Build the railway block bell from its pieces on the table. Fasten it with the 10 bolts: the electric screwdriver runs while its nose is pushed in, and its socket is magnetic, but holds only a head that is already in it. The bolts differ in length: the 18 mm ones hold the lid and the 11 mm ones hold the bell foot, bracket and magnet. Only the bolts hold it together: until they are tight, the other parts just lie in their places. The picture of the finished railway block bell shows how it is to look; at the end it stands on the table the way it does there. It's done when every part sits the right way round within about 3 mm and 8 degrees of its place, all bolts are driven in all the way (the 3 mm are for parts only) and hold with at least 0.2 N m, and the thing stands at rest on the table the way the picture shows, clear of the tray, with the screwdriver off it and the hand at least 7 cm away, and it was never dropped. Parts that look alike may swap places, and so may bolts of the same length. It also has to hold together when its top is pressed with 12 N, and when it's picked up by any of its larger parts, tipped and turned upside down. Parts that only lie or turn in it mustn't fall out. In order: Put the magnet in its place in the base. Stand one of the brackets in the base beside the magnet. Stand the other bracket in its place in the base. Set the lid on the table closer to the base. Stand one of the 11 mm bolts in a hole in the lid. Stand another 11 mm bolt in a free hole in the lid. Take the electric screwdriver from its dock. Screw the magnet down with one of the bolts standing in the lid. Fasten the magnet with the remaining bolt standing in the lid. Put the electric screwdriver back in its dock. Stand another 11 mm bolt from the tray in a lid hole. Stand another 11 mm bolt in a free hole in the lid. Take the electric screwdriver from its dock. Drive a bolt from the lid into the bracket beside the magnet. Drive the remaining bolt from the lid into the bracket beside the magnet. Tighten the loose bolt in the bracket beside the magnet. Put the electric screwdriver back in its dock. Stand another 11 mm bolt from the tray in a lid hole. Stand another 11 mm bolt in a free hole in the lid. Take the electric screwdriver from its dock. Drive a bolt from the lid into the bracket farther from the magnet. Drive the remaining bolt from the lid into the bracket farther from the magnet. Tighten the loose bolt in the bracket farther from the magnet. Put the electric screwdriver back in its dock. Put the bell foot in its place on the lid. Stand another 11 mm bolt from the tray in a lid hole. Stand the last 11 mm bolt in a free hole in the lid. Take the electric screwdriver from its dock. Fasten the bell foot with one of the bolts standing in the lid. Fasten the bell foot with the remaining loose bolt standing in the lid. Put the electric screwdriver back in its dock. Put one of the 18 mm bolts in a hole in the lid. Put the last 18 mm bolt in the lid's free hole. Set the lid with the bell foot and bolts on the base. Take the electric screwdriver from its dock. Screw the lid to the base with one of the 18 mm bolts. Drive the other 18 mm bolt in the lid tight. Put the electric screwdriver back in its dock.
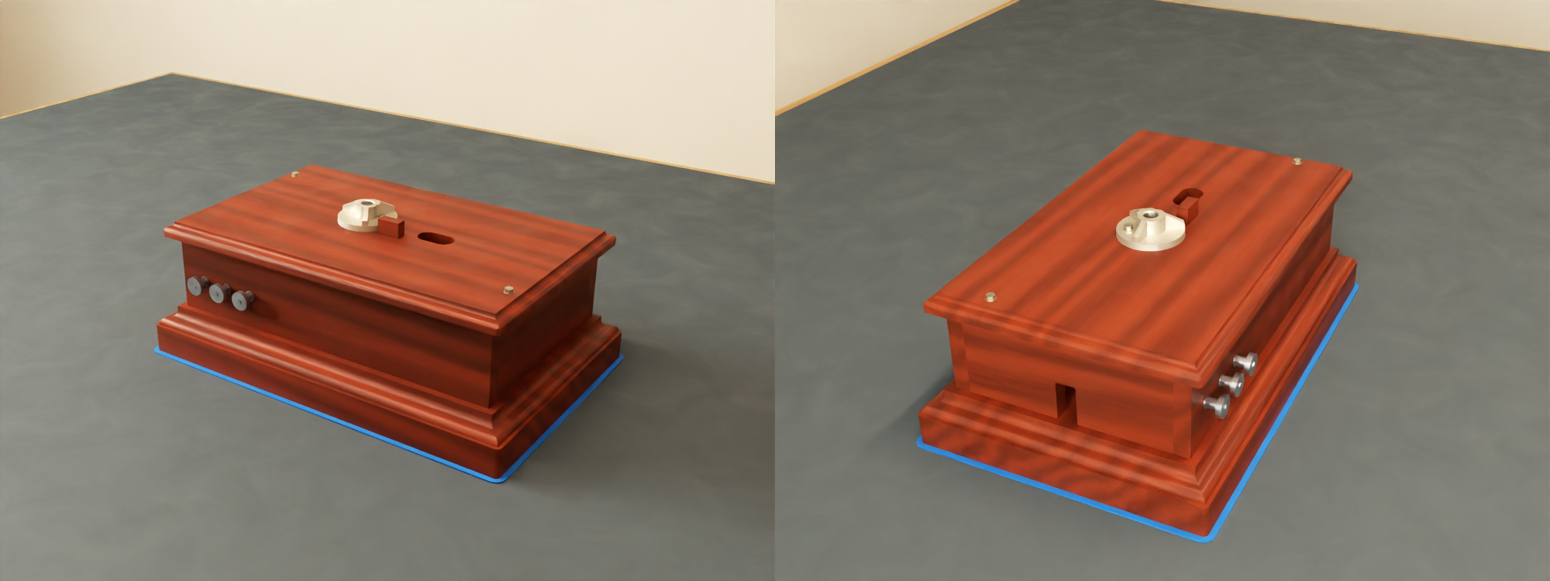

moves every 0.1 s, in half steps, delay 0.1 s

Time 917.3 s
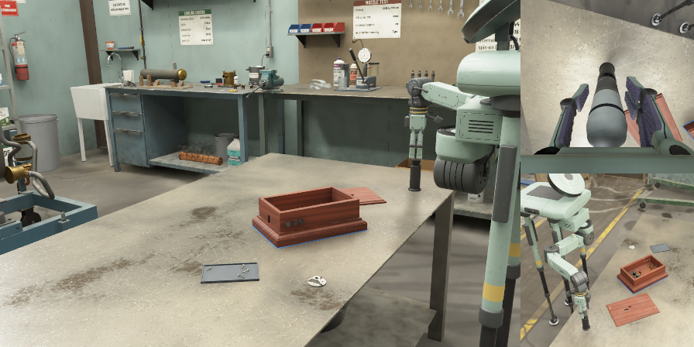C516 R648614710500600500463500407060e685570629

R500500500500500500460
R500500500500500500460
R500500500500500500460
R500500500500500500460
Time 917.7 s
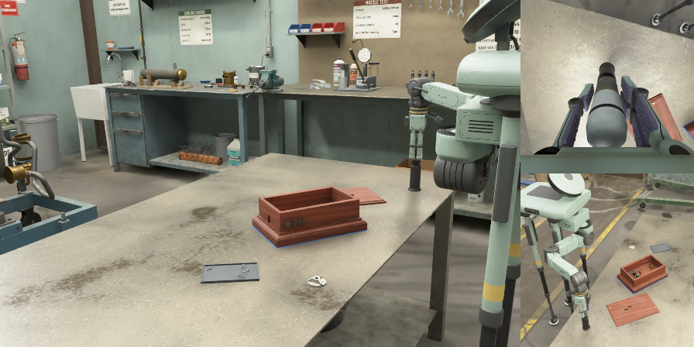C516 R648614710500600500463500407040e685570629

hold
hold
hold
R498500499
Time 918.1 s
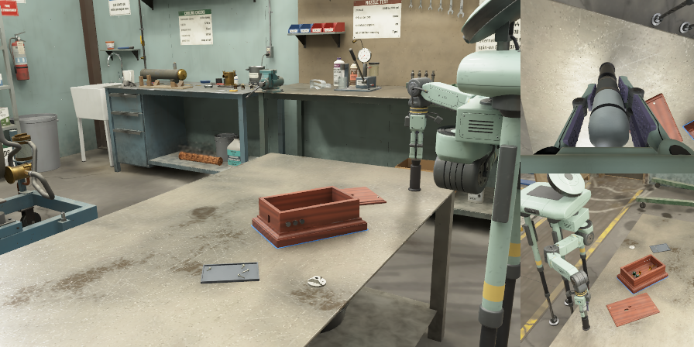C516 R648614710500600500463500407035e685570629

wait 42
R498496499
R500488500
R500476500
R500462500
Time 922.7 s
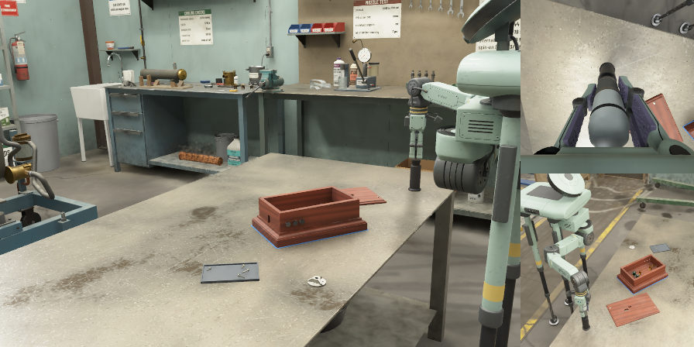C516 R648613710500600500463500407035e684569629

R503446499
R503434499
R502428501
R499426502
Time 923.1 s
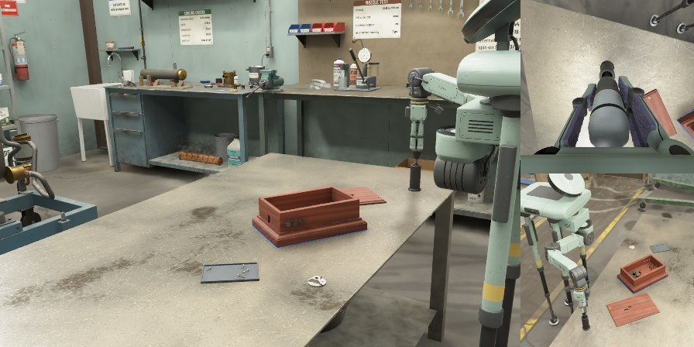C516 R649604710500600500463500407035e682564629

R500426500
R497432497500498500500
R487446491500494500500
R471466480501486498500
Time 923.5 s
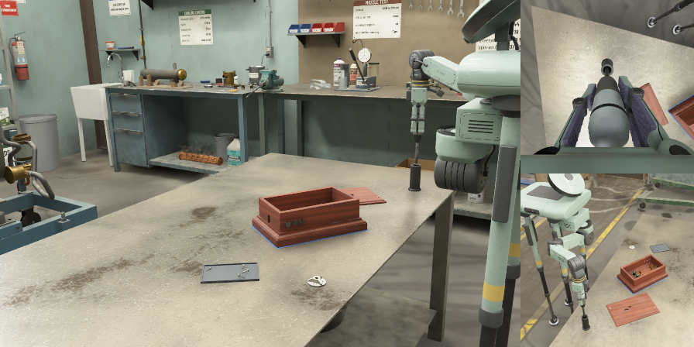C516 R648588710500600500463500407035e677557630

R452492469501474498500
R439516459500466500500
R426532452499460502500
R420540447499456502500e516528502
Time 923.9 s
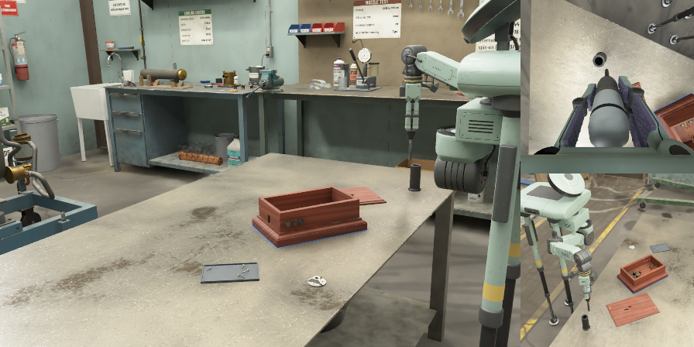C516 R639586704501600501480501402035e678555628

R420544446497454501500
R418542447497454501500
R418542447497456501500
R424538451500460500500
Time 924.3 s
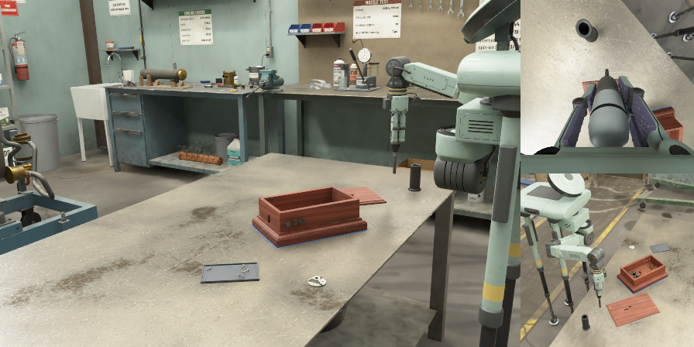C516 R619597691500600500517500402035e680562630

R440534460500466500500
R458526471499476502500
R476518484499488502500
R491510495
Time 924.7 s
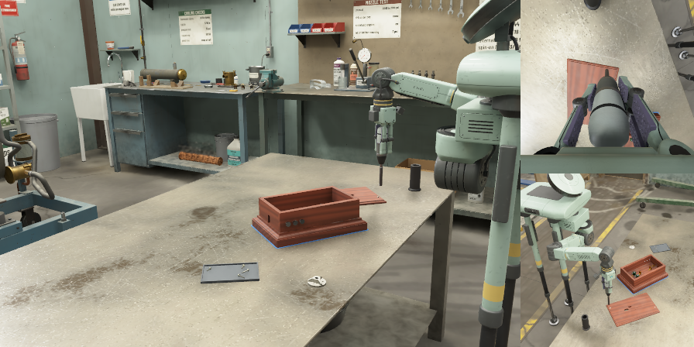C516 R608603683500600500538500407035e679564632

R498504499500498500500
hold
hold
R500498500
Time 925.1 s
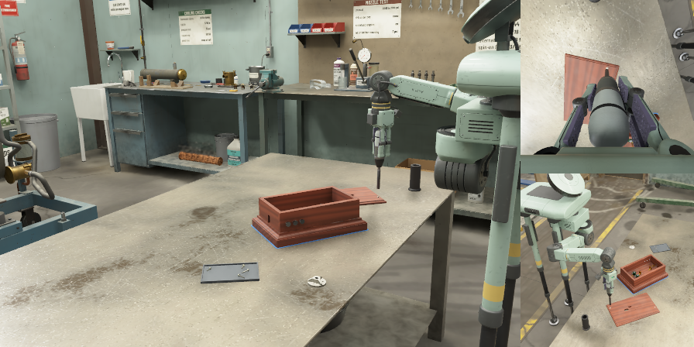C516 R607605683500600500540500408035e679565632

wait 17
R500500500
R503510499
R503522497
R501530496
R500532500
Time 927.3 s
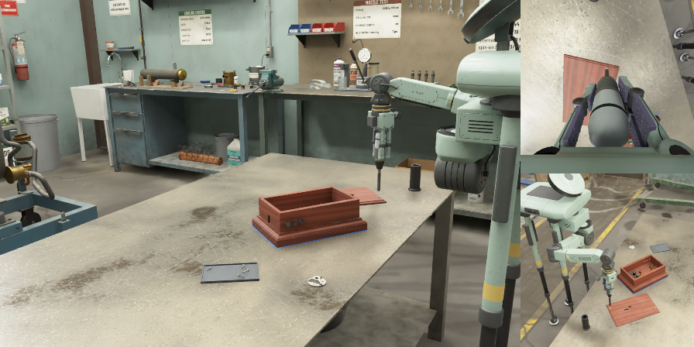C516 R607609682500600500540500408035e680567632

R500524500
R500514500
R498510499
R498512499
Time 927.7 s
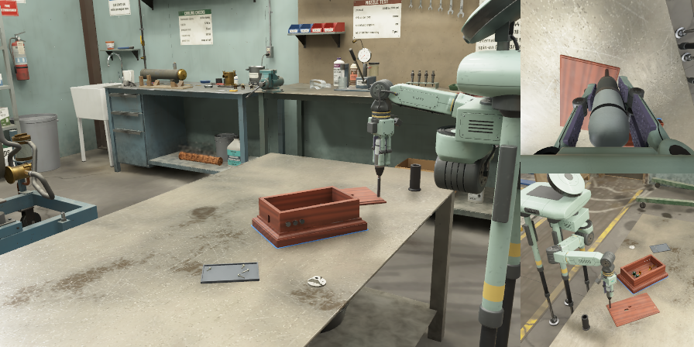C516 R607613682500600501540501408035e680569632

hold
hold
hold
hold
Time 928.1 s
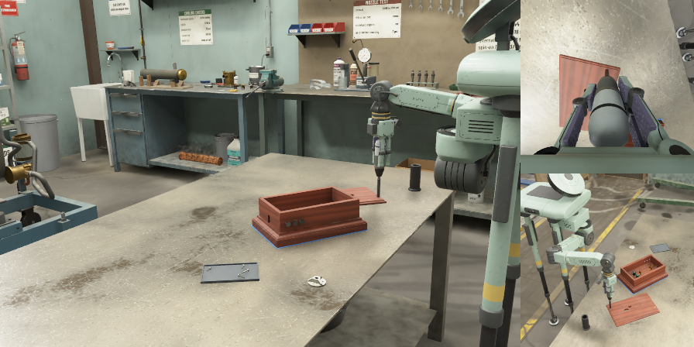C516 R607614682500600501540501408035e680569632

hold
hold
hold
hold
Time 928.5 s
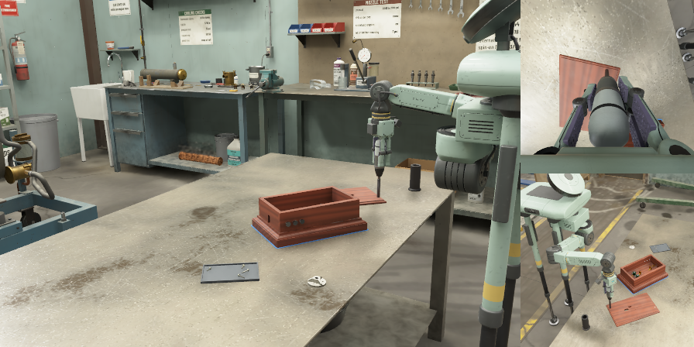C516 R607614682500600501540501408035e680569632

hold
hold
hold
hold
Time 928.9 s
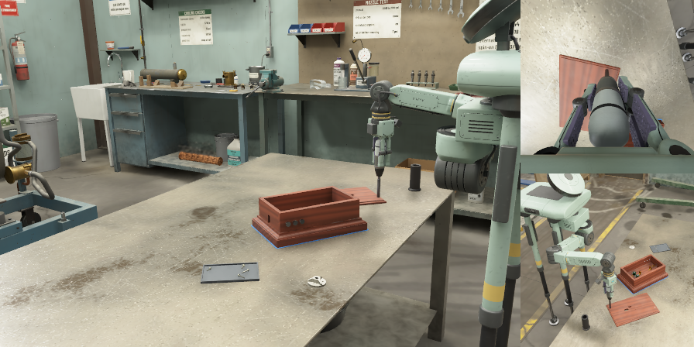C516 R607614682500600501540501408035e680569632

hold
R500504500
R500502500
R500498500
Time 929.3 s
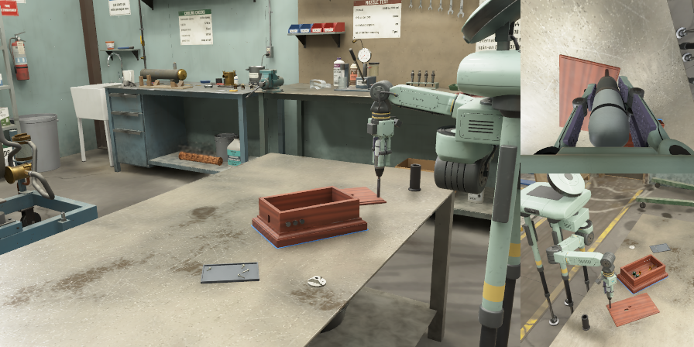C516 R607613682500600501540501408035e680569632

R499492502
R499486502
R498478499
R499472497
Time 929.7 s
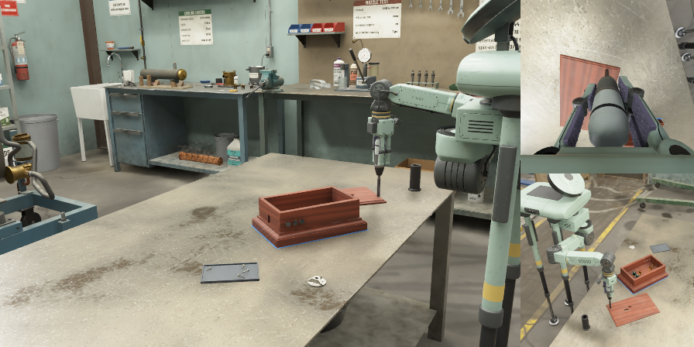C516 R607612683500600500540500408035e680568632

R495468496500496500500
R488458491500492500500
R477444481500486500500
R465432469500480500500e474474507
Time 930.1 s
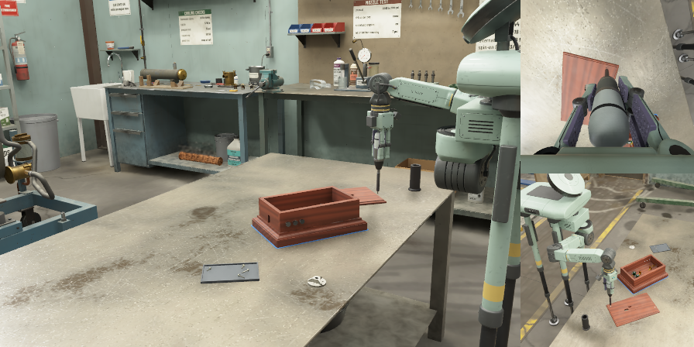C516 R606606682500600500542500409035e679565632

R449432459500474500500
R440436451500472500500
R432444444500472500500
R429452440500472500500
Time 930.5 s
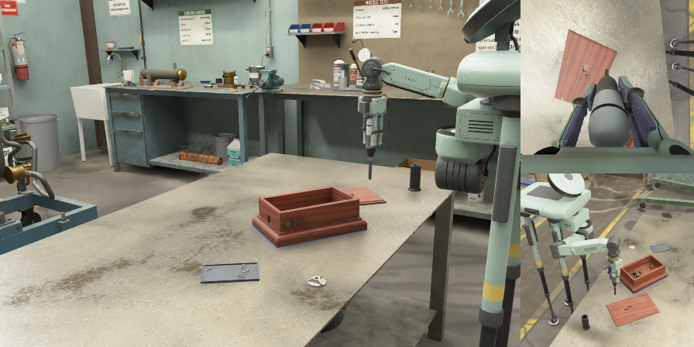C516 R596591673500600500558500419035e672559634

R424458436498472499500
R424464436498474499500
R421468437500474500500
R419472437500472500500
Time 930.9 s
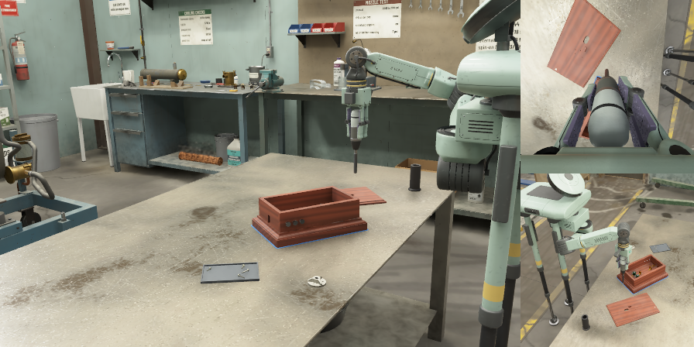C516 R579582660501600500574499432035e660552636

R419476437500472500500e431488512
R420480435499474502500
R418486434499474502500
R415490431500472500500
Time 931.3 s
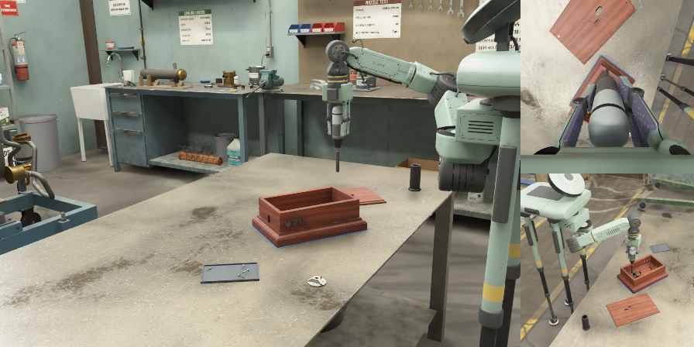C516 R562578646501600500586499449035e646549638

R415496431500472500500
R417504432499470502500
R419512432499470502500
R422522436500470500500
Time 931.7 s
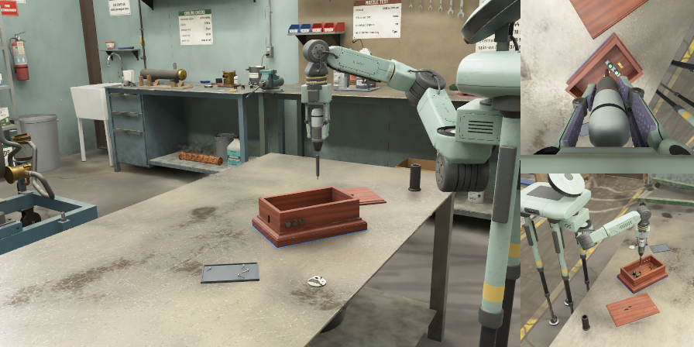C516 R544577631501600500595499468035e628546638

R427536444500468500500e425522501
R439548453497470501500
R456560464497476501500
R474562477499484502500
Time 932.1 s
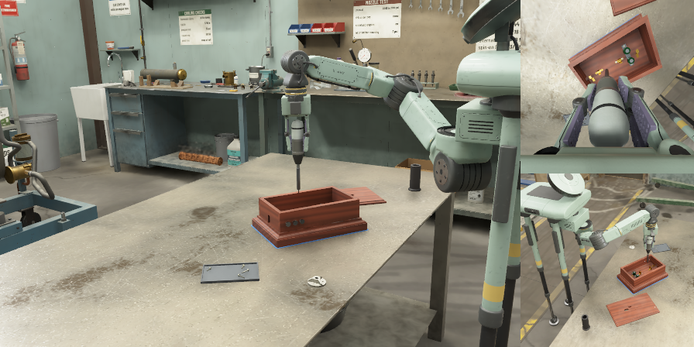C516 R528585618502600500600498491035e612550638

R489558489
R498550499500498500500
R501540503
R502528501
